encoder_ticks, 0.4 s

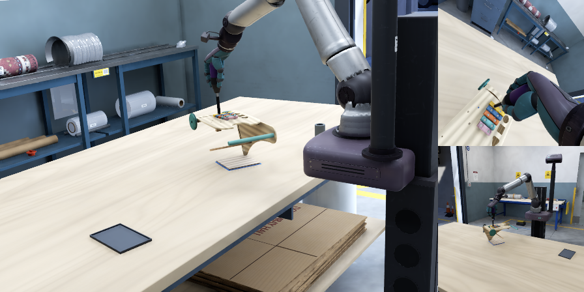R joints 13 35 -9 77 11 33 -8, 671 -183 286, -1 1 -100, 95 -30 -1, 26, tips 15 25 124, 20 64 126, 4 66 126, -13 59 122, -28 61 109. Torso joints 676. Base. Camera -508 1315 622, 59 -75 -28, -80 -60 -6
2194,2441,1949,2920,2172,2419,1955,26,15,25,124,20,64,126,4,66,126,-13,59,122,-28,61,109,676,0,0,2048

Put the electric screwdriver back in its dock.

2274,2403,1974,2957,2199,2425,1881,11,18,61,110,20,45,119,5,54,121,-13,59,122,-28,61,109,676,0,0,2048
